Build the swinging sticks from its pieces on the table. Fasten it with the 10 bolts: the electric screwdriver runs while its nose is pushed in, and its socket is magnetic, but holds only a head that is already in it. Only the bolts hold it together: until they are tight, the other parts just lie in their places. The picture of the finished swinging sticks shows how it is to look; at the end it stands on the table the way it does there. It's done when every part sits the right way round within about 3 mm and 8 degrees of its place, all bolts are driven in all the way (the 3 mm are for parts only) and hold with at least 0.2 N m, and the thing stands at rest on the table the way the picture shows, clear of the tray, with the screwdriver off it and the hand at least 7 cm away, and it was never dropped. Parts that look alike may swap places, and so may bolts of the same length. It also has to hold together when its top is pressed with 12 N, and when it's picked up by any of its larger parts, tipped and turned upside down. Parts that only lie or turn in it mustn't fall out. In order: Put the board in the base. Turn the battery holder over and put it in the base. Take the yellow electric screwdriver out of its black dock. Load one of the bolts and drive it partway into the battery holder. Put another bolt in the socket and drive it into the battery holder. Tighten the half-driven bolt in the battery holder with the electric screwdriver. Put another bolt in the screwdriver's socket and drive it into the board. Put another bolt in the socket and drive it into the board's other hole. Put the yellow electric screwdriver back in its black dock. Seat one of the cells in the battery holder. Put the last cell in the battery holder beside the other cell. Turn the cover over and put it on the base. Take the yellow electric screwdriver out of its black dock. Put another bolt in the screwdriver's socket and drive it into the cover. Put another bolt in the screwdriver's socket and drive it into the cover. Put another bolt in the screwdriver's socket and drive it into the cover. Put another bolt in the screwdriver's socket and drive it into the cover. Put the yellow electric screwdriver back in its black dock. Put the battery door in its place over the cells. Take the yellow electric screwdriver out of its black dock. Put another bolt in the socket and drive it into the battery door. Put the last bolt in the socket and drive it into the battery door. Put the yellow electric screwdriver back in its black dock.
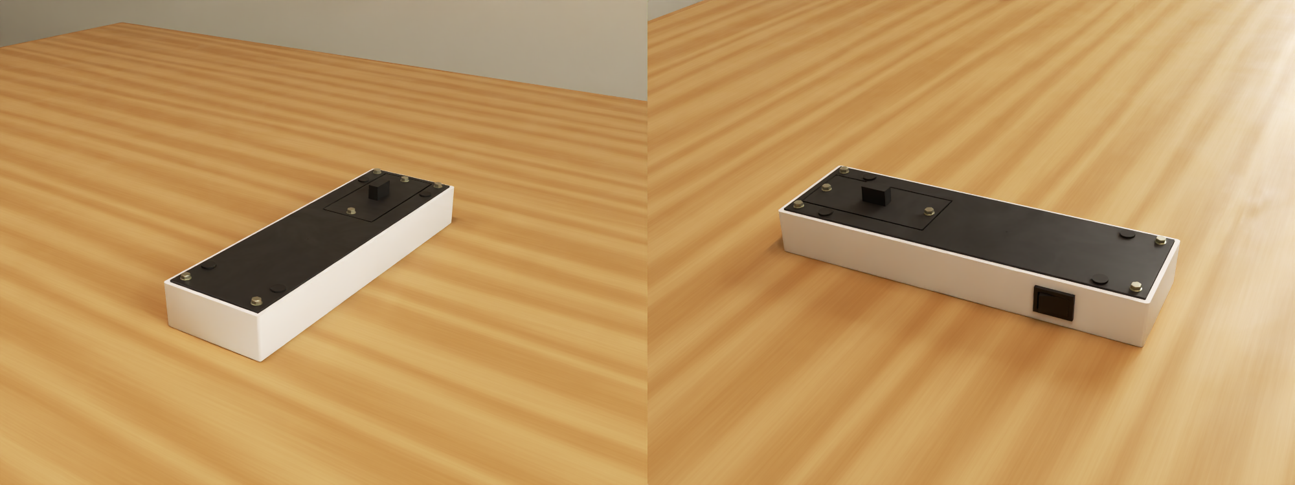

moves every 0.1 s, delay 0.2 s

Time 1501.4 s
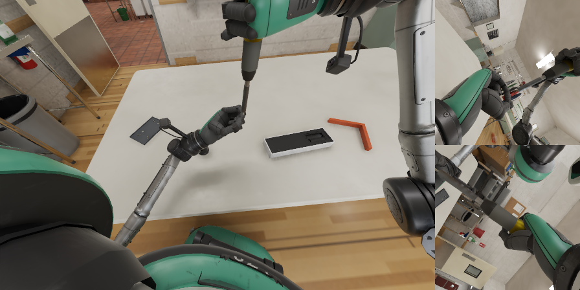C555 R501517328429511570430506429000t537565602i520535571m506534570r491531566l478530563e583566264 L513565316580456460460510409000t518460606i519448608m507457572r490459564l479460557e429601239 E520546

Rt497507495
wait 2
R501498500t497507496 L498500501t500494497i501505497r500500499
R502497500 L495500503t501488493i502510493m500500498r499500498l500500499
R508496501500502499500 L488500506t501491495i502508495
R517496503500503499500i501509486 L481499509500500501500t500498497i500501498m499500500r500500501l500500501
R528497506500505500500 L475499512501500504500t500504500i499494500m499500502r500500502
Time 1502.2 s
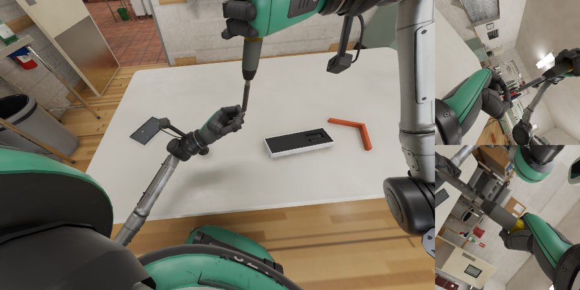C555 R501516328429510570430506429000t536566601i520535571m506534570r491531566l478530563e583565264 L512565317580456460460510409000t518459606i519449607m507457572r490459563l479460557e428601239 E520546

R539498508499507500500t497507496 L471499515502499507500t500506501i499492501r500501503l501501503
R545499509499508499500 L470500517503498511500t500506501m500500502r500500502l500500501
R548499509499509499500e521498484 L470502517505497514500m500500502l500500501
R548504510500509500500m499511486r498511484 L470506516506497517500r500500501
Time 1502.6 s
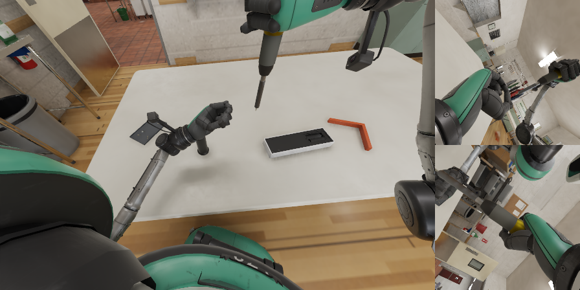C555 R512515331434510574426507433000t536566602i519535571m506534570r491531566l478530563e587565262 L503565322583461460460509409000t517462606i519445607m506457572r490459565l479461558e423600242 E520546

R547510509500508500500 L471511516506497518500e466483513
R545517509499508499500i502509486 L471514517505497519500
R543521510499508499500 L472515518505496519500
R542524510500508499500 L471516517506496519500
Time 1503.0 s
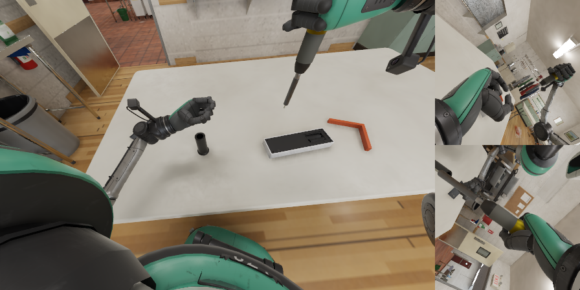C555 R531517335443510582418507443000t536565602i519535571m505534570r491531566l478530563e595567255 L491569329591484461462507408001t517465606i518441608m506457574r490460566l478461559e410594247 E520546

R541526509500508499500 L471517516506497519500
R541527509499508499500e509508479 L472517516506497519500
R541526509499508500500t498506496r499512485 L472517516506497519500
R542526509499508500500m500511486 L473517516506496519500
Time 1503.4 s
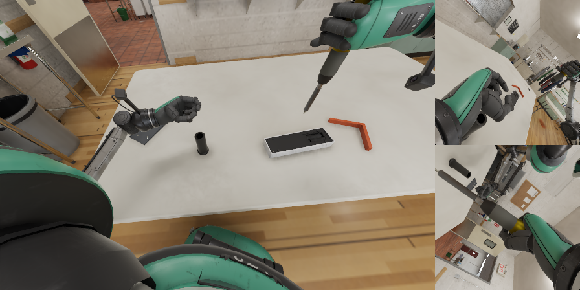C555 R549527339453510587413507452000t536565602i520535571m505534570r491531566l478530563e598570247 L480576336593511466465504406001t517465606i518441608m506457574r490460566l478461559e400587250 E520546

R542527509499508499500l500508482 L473517517506496519500
R542527509499508499500 L473516517506497519500
R542527509499508499500 L473516516505497519500
R542526509499508500500 L473517516505496519500
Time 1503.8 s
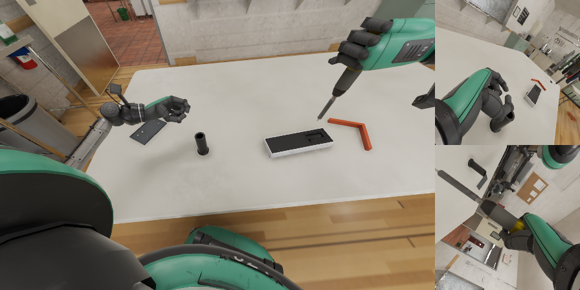C555 R566538343462510592408507461000t536566601i520535571m505534570r491531566l478530563e601573241 L468584343588538472469503405001t517465606i518441608m506457574r490460566l478461559e393580253 E520546

R542526509499508500500 L473518516506496519500
R540526509499508500500 L473519516506497519500
R538527508499507499500e503499496 L473519517506497519500e489481507
R531526507499506499500 L473519517506496520500
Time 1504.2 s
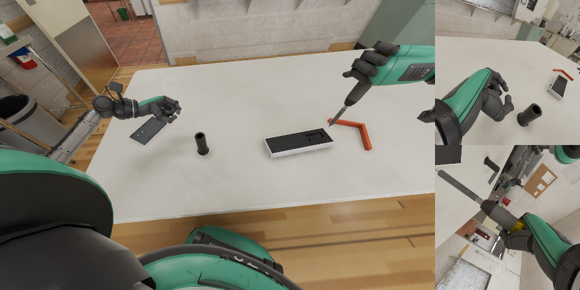C555 R584549347472510595404507471000t536566601i520535571m505534570r491531566l478530563e601575237 L457592350576561480473502404001t517465606i518441608m506457574r490460566l478461559e388573256 E520546

R523526505499505499500 L474518516506496520500
R513524503 L475518516506496519500
R506522501 L474518516506496519500
R502517500 L473518516506497519500
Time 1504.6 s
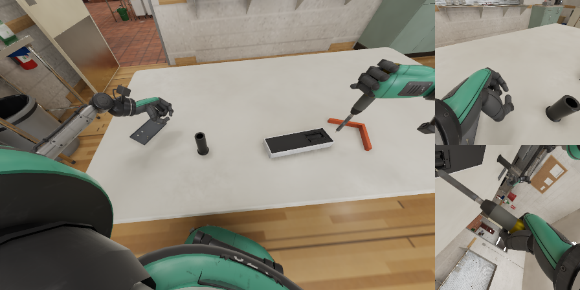C555 R597560350480511597402507479000t536566601i520535571m505534570r491531566l478530563e601575236 L445601357558581489477503403001t517465606i518441608m506457574r490460566l478461559e384566259 E520546

R500512499 L474518516506497519500
R500506499 L475517516506496519500
L475517516506496520500
L476516515506497519500
